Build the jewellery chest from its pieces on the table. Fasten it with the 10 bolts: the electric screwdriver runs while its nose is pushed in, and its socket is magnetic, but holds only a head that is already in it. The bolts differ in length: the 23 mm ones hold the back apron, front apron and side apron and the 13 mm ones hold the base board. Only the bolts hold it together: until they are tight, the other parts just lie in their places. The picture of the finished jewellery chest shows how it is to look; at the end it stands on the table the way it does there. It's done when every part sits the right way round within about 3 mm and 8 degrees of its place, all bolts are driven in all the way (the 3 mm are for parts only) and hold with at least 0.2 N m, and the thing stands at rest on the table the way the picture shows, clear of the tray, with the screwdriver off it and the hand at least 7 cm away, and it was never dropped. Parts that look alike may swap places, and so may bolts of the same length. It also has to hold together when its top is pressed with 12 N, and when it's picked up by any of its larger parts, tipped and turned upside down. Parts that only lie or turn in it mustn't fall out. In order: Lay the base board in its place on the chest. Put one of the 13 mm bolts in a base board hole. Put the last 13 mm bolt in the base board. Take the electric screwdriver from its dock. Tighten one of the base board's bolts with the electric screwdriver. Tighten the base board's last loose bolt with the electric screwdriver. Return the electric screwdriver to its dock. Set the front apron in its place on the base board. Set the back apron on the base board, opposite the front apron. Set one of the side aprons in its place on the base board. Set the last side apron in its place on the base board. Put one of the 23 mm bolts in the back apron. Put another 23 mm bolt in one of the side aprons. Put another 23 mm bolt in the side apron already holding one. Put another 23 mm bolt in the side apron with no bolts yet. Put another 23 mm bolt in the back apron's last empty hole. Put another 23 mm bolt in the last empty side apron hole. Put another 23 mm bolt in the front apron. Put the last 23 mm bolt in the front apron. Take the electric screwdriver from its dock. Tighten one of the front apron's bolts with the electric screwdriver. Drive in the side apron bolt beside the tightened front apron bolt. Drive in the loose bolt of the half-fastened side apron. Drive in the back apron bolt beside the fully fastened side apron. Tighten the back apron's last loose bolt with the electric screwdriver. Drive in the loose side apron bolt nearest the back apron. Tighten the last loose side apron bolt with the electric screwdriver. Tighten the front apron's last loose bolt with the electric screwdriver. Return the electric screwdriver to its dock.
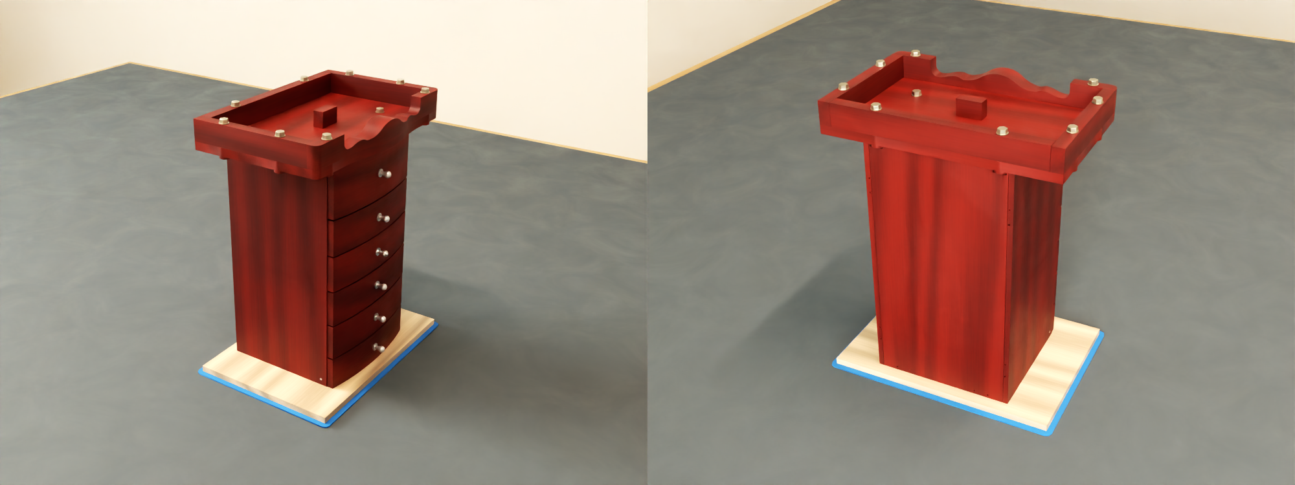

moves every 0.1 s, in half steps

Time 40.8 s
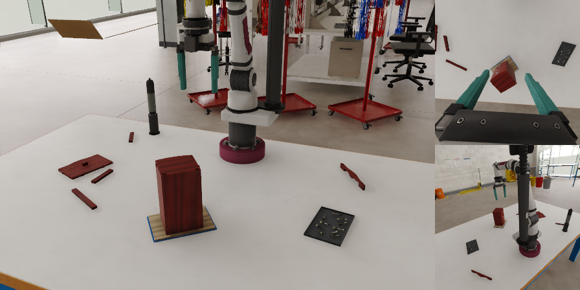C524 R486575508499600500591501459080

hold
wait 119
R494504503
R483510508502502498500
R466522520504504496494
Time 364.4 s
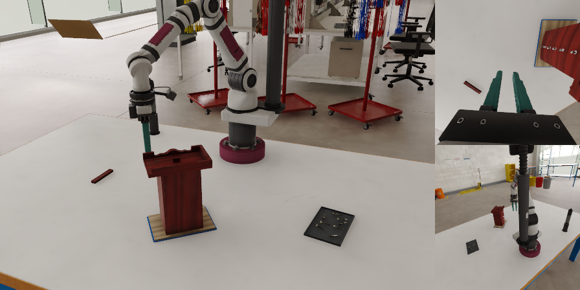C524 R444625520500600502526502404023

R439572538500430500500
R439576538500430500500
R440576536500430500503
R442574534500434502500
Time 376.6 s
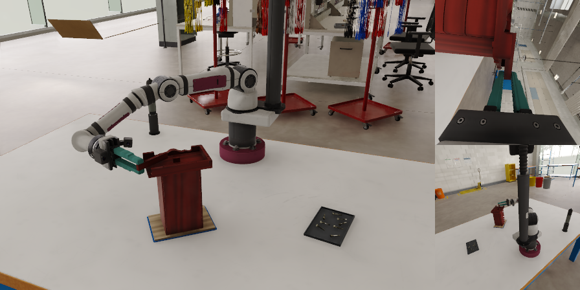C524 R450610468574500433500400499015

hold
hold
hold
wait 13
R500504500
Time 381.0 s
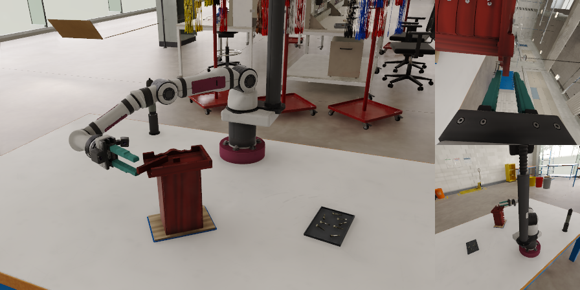C524 R447611471574502433501400498026

R496470502513498513503
R498474498523498527500
R500482496534496542497
R500490498543496551500
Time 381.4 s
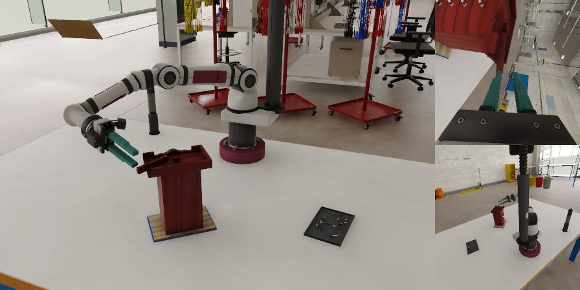C524 R447606471571530437523405480023

R500494498548496556500
R502494500548498556500
R506494503548498556497
R511496507548500556500
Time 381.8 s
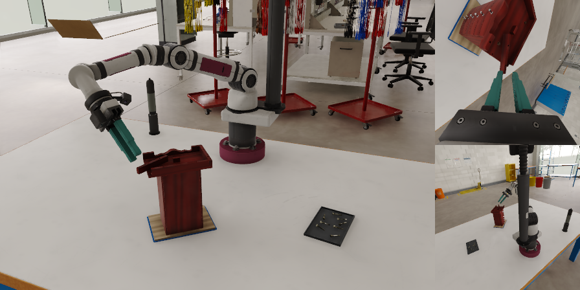C524 R448605471552573456556432453020

R515500510548502554500
R521502510547502551500
R523504511545502547497
R525506513540504543500
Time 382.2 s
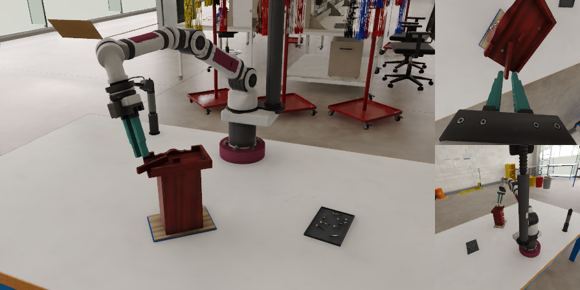C524 R452605473520596482572473436017

R527510513536504538500
R525516511529504529500
R521520508520504520500
R513526506511502511500
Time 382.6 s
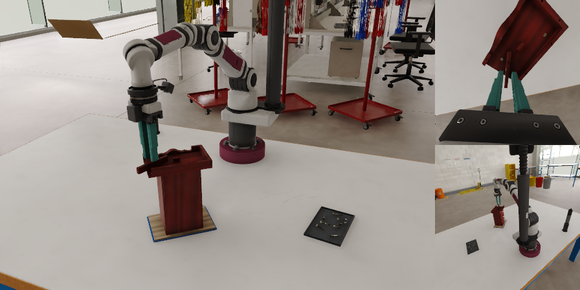C524 R456609475501600499573499431017

R506528503505500507500
R502524502
R500516500
R500508500
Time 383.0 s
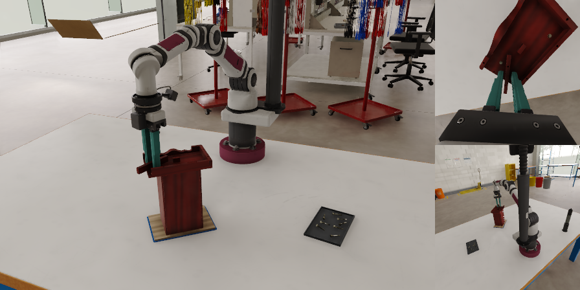C524 R457613475499600500573501432017

hold
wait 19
R500500500500500500483
hold
hold
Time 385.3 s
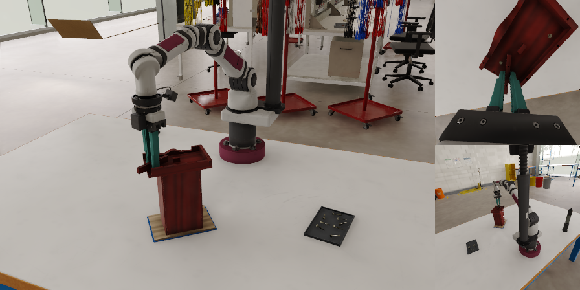C524 R457613475499600500573501432008

hold
R500494500
R500484500
R498470500500494500500
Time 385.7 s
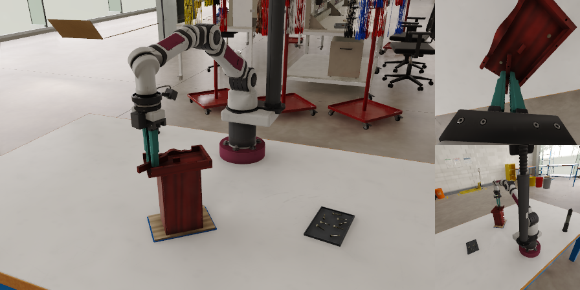C524 R457612475499600500573501432007

R496460500500482500500
R494460499500466500500
R490470499500450502500
R488482497500438502500
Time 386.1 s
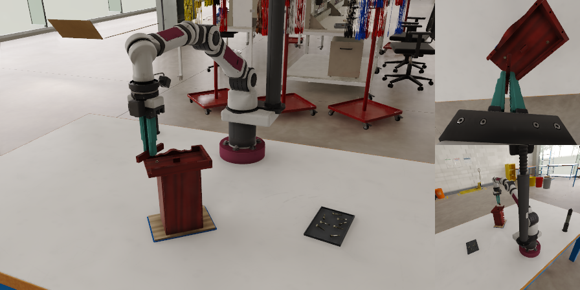C524 R456604475499600500586501449007

R488490497502434502500
R491498495502434502500
R490504497500436500500
R492508497500442498500
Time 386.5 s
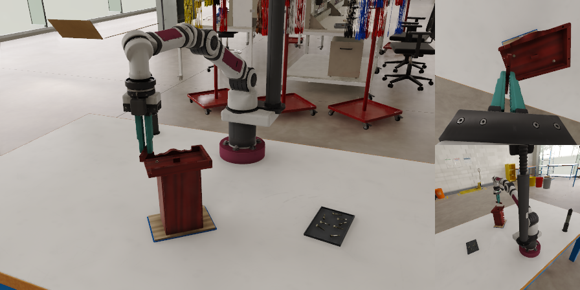C524 R453603474498600500600502493007

R492510497500450498500
R494514497500458500500
R496518500500468500500
R498522502500478500500
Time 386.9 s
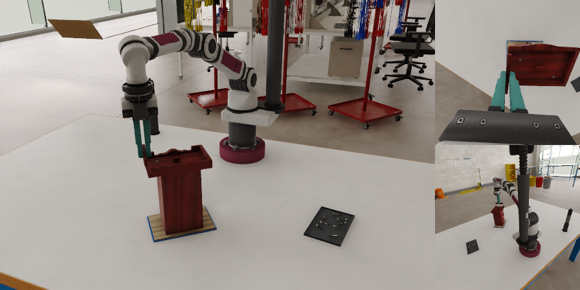C524 R452606474499600500597501524007

R500526504
R502526504
R502520504
R502512502
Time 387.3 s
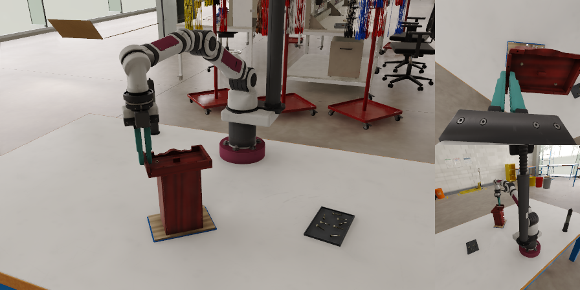C524 R452611475499600500596501528007

hold
R500502500500498500500
R500500500
hold
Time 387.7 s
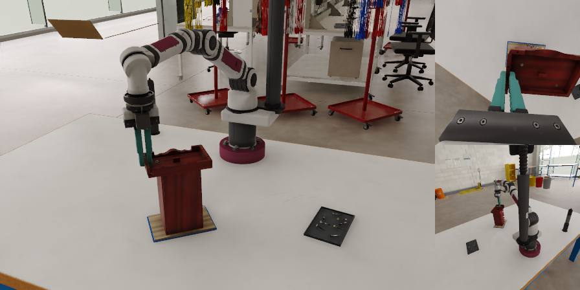C524 R452612475499600499596501529007

hold
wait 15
R504500502500502500500
R504502504
R504506504502502500500
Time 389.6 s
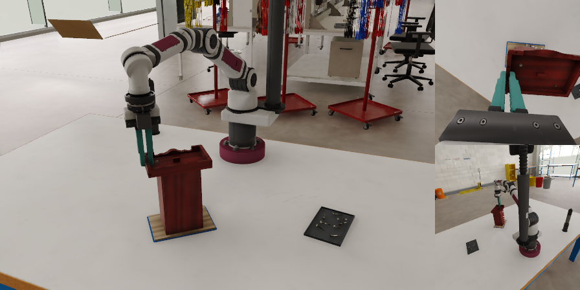C524 R453612475499600500596501528007

R500506502
R500506500
R500506500
R500506500
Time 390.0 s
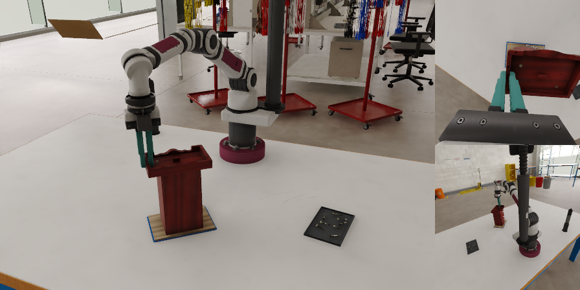C524 R453613475499600500596501528007

R500504500
hold
R502504498
hold
R502502496
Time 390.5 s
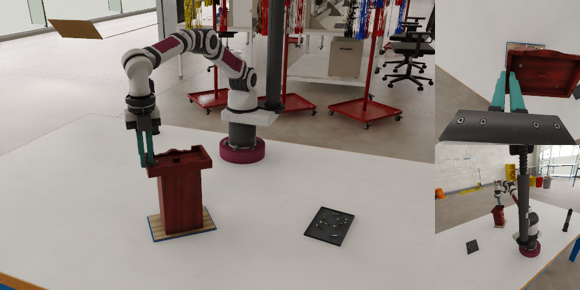C524 R453613475499600500596501528007

hold
hold
R500504498
R500506500
